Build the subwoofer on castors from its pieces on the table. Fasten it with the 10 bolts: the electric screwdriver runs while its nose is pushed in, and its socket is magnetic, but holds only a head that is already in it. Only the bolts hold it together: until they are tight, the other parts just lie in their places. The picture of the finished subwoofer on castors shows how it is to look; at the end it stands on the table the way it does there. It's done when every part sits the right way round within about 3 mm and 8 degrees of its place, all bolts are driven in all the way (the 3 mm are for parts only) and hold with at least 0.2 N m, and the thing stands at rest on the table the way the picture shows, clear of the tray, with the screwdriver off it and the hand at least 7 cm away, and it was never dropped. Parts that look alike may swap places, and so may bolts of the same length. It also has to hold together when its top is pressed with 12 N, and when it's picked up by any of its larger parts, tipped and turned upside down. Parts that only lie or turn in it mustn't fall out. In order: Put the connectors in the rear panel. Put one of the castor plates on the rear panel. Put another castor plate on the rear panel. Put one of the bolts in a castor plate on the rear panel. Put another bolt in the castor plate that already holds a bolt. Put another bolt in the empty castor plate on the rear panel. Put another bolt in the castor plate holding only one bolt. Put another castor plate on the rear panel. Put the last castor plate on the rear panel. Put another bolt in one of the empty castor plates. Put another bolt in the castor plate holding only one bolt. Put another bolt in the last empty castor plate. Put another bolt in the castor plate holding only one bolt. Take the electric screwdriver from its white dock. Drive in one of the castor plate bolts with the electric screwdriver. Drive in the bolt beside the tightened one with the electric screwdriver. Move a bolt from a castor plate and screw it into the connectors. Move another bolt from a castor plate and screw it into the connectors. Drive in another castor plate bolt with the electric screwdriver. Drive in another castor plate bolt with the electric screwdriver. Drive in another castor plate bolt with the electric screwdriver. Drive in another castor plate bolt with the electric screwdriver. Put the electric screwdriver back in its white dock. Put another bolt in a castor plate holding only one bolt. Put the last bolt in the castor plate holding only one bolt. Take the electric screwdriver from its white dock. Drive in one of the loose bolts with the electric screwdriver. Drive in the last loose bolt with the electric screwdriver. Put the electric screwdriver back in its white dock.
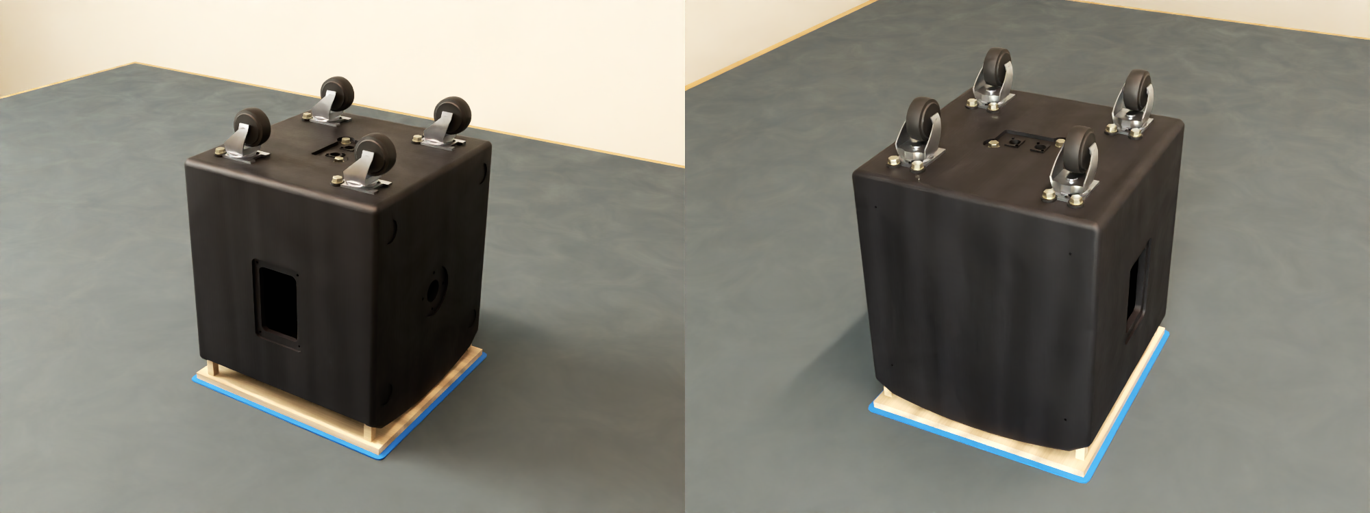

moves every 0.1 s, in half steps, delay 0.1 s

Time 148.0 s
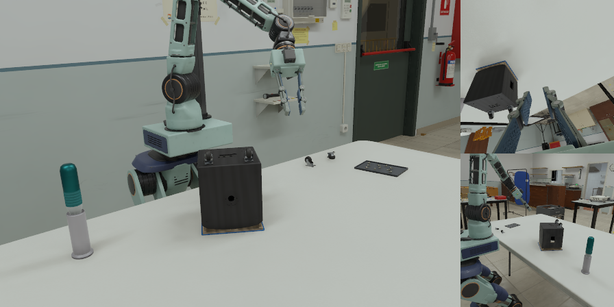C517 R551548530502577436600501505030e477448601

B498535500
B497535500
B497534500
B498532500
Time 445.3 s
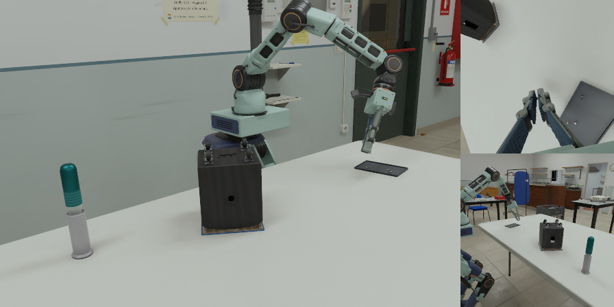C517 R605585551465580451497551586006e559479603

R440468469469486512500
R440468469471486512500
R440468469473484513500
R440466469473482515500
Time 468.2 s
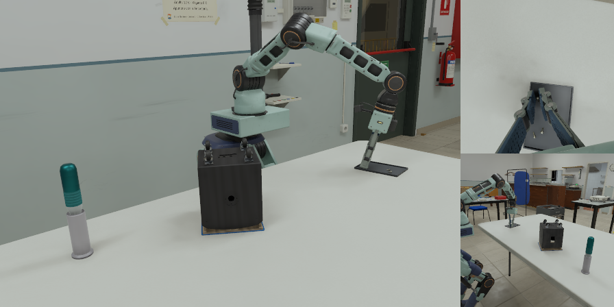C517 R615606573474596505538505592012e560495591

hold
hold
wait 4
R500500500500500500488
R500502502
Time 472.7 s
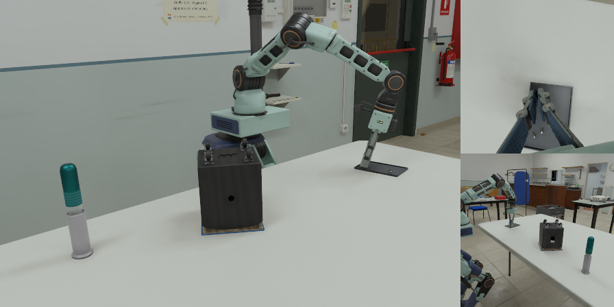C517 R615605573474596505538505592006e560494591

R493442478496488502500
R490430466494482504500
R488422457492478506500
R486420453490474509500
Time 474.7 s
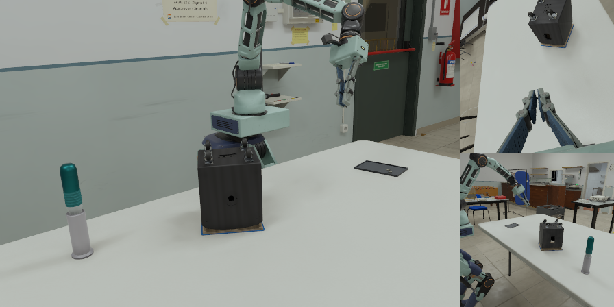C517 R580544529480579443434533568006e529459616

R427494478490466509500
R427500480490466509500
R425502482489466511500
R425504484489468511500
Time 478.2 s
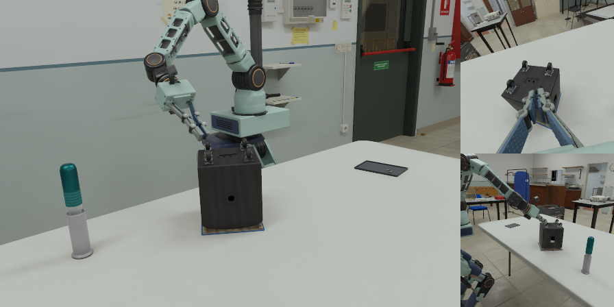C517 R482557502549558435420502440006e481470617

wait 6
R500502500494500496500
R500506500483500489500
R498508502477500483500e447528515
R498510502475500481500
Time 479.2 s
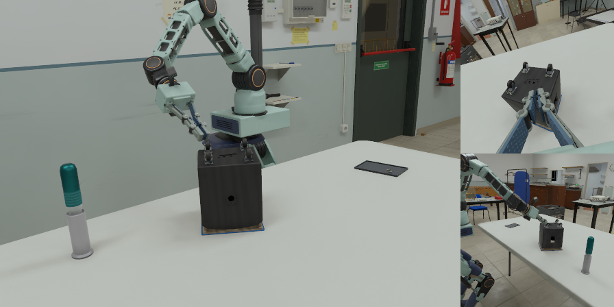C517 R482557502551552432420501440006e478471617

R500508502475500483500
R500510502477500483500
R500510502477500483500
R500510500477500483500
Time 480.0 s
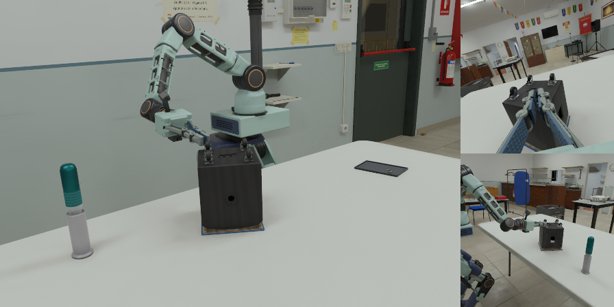C517 R482560502560510420420501440006e455492619

R498510502490500493500
R500508500
R502506500
R502506500
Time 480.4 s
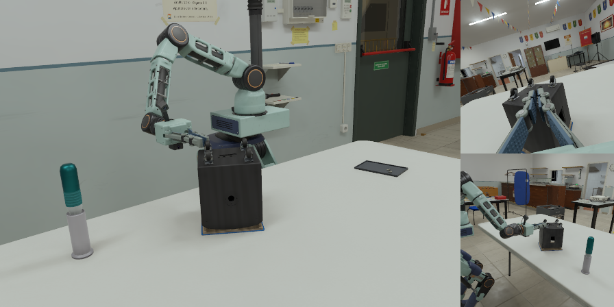C517 R481562503560502420420500440006e452497619

R500504500
R500504500
R500504500
R500504500
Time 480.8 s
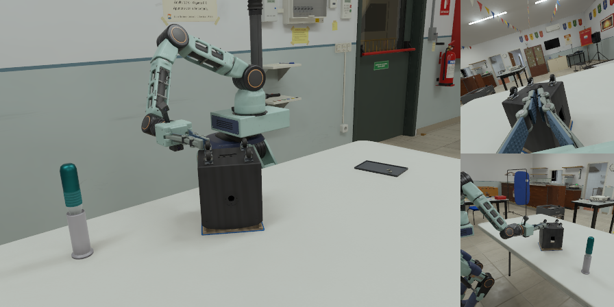C517 R482563503560502420420500440006e452497618

R500500500
hold
hold
hold
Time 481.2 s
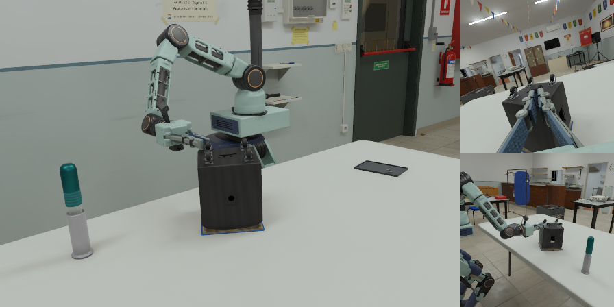C517 R481563503560502420420500440006e452497619

hold
hold
hold
hold
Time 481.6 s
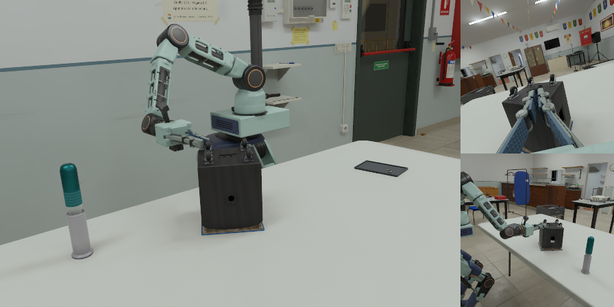C517 R481563503560502420420500440006e452497619

hold
hold
R498500500
R496502500
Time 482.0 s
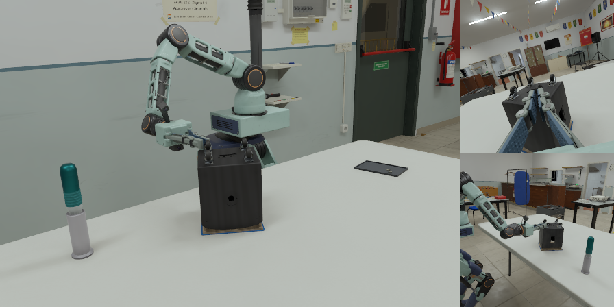C517 R481563503560502420420500440006e452497619

R498502502
hold
R500502502
R502500502
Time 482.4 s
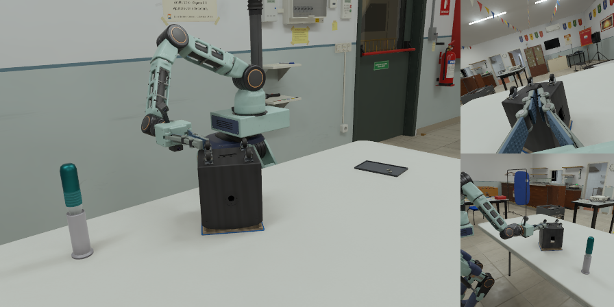C517 R481563503560502420420500440006e452497619

hold
R502498500
R502498498
hold
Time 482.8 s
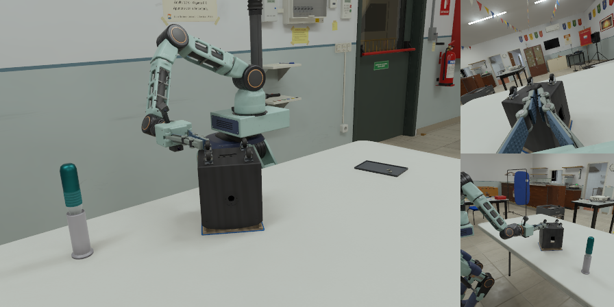C517 R481563503560502420420500440006e452497619

R498500498
hold
R498500500
R498500500
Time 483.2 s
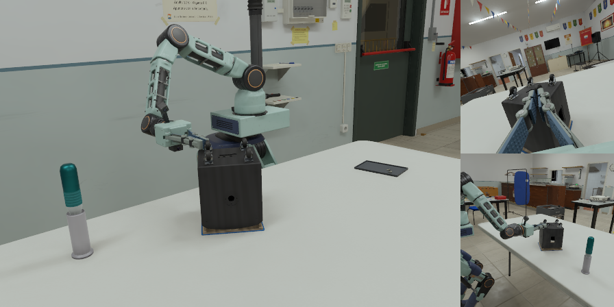C517 R481563502560502420420500440006e452497618

R498502502
R502502502
R502504502
hold
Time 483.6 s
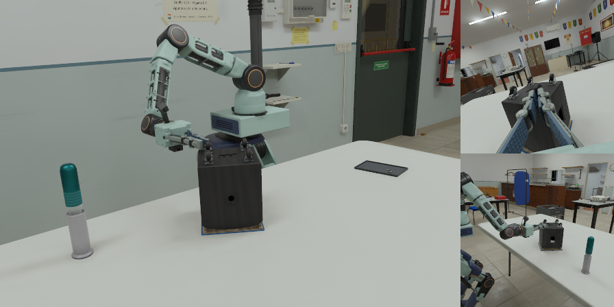C517 R481563503560502420420500440006e452497618

R500502500
R500504500
hold
R500504500
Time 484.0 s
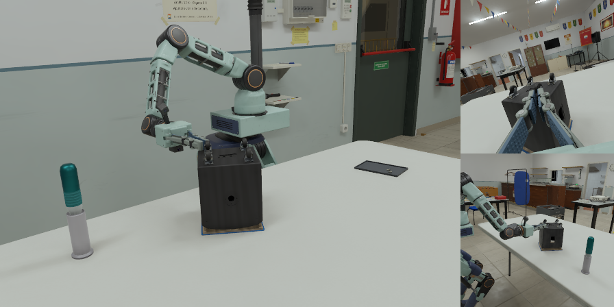C517 R481564503560502420420500440006e452498618

R500506500
hold
R500500500
hold
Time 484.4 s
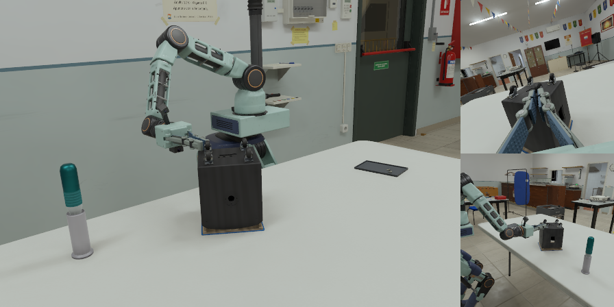C517 R481564503560501420420500440006e452498618

hold
hold
hold
hold
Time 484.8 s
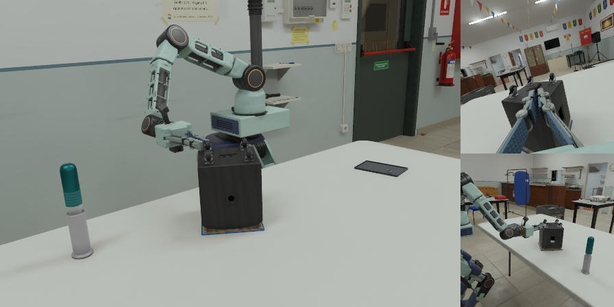C517 R481564503560502420420500440006e452498618

hold
hold
R500500500500500500514
R500500500500500500504
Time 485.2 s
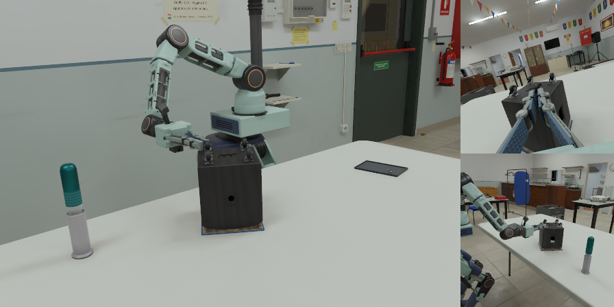C517 R481564503560502420420500440007e452498618

hold
hold
hold
hold
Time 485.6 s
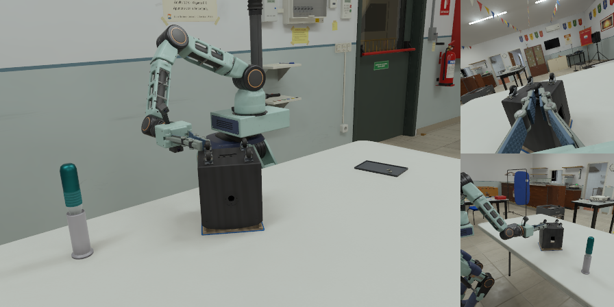C517 R481564503560502420420500440010e452498618

hold
hold
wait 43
R498498500
R496490506
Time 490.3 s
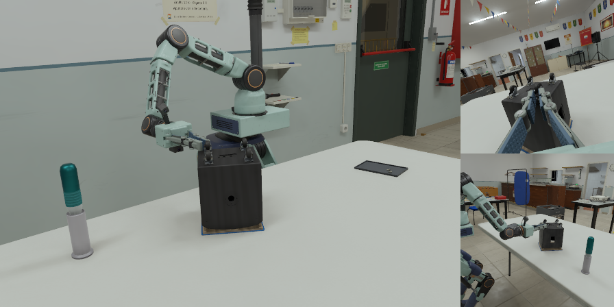C517 R481564503560502420420500440010e452498618

R493478510
R491464514
R491458514
R495458510
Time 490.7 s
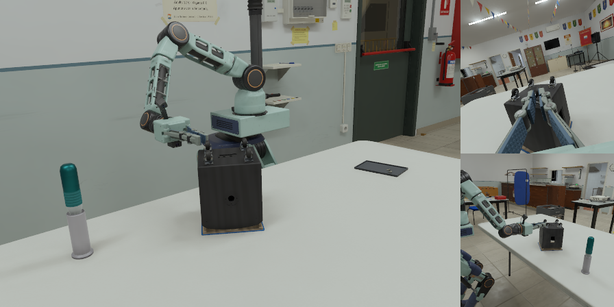C517 R480559505560502420420500440010e453494621

R496464504
R498480500
R500494500
hold
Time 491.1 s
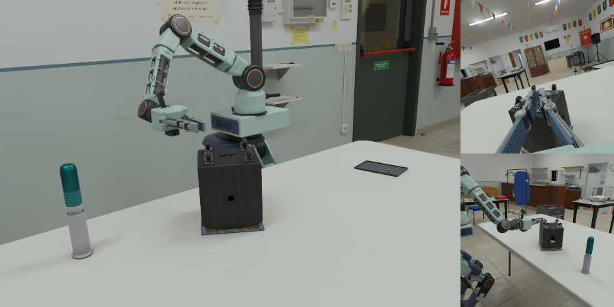C517 R479552506560502420420500440010e455489623

hold
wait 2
B500498500
B499494500
B498489500
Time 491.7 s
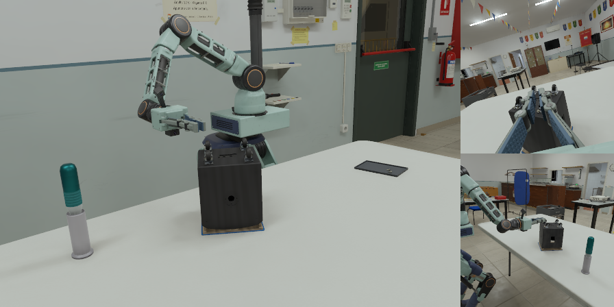C517 R479552506560502420420500440010e454489623

B498484500
B497479500
B496474500
B496470500
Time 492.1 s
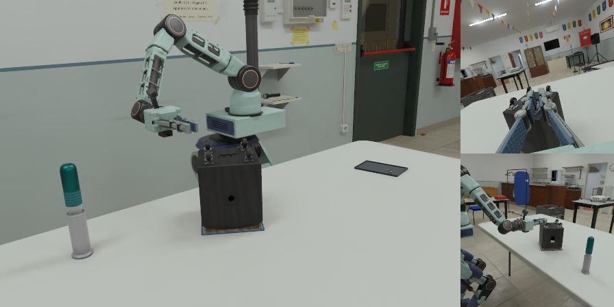C517 R473552503560502420420500440010e449489620

B496468500
B495466500
B495465500
B495464501
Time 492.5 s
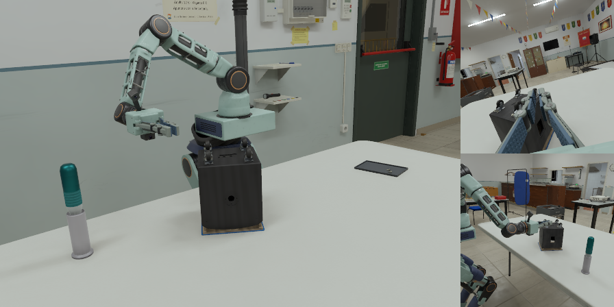C517 R461552497560502420420500440010e436489614

R500500500 B495464501
B495464500
B495466500
B496470500
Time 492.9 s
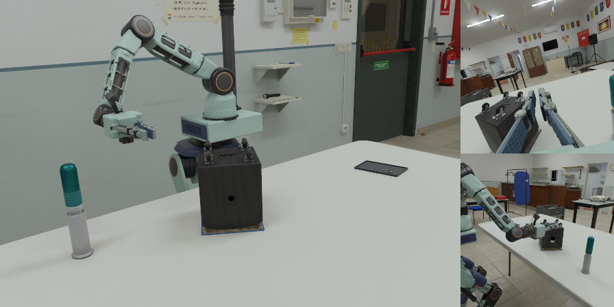C517 R445552488560502420420501440010e419489605

B496473500
B497477500
B497482500
B498487500
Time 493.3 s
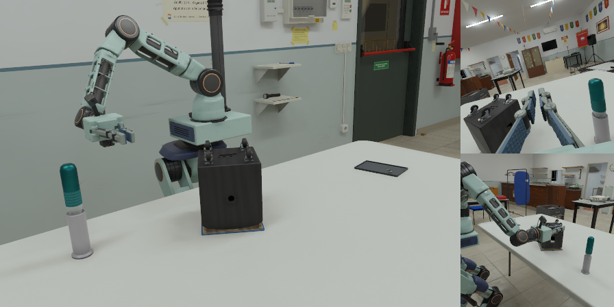C517 R435552483560502420420501440010e410489600

B499491500
hold
hold
hold
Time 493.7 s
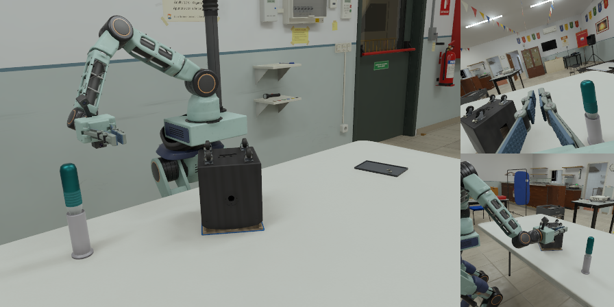C517 R432552481560502420420501440010e408489599

hold
hold
hold
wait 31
R498498496504504500540
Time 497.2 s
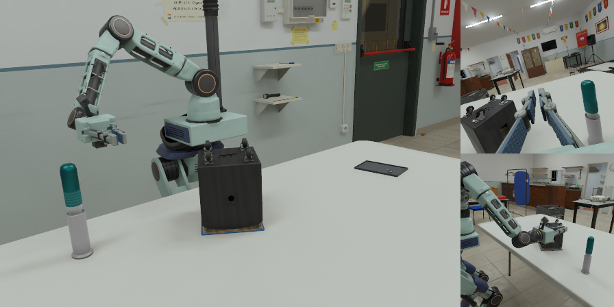C517 R432552481560502420420500440010e408489599

R491496486510512499540
R491492480516520499540
R489490479522526499534
R489490481524528501500
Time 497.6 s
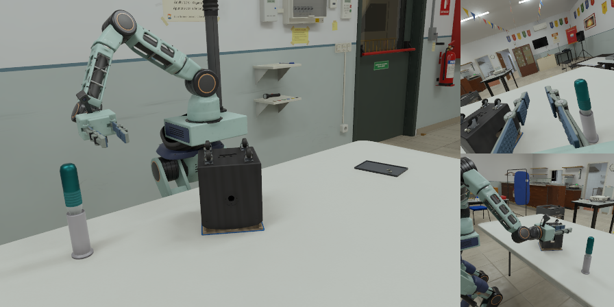C517 R430551478549511413413507452055e413481600

R489492483524528501500
R491496482524528499500
R493496482524528499500
R495498484522528501500
